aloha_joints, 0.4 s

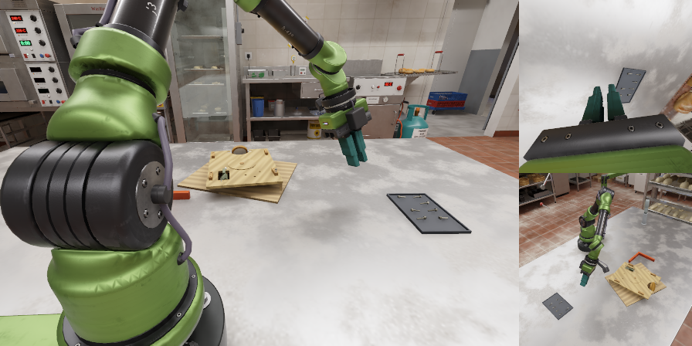R joints 5 38 -46 97 -5 50 97, 328 -357 108, -9 -38 -92, 39 -86 32, 13. Camera -174 -122 314, 90 -2 -43, -3 -100 -1
[0.087, 0.657, -0.799, 1.694, -0.083, 0.881, 1.700, 0.14]

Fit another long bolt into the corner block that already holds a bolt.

[0.236, 0.668, -0.723, 1.719, -0.193, 0.654, 1.348, 0.14]
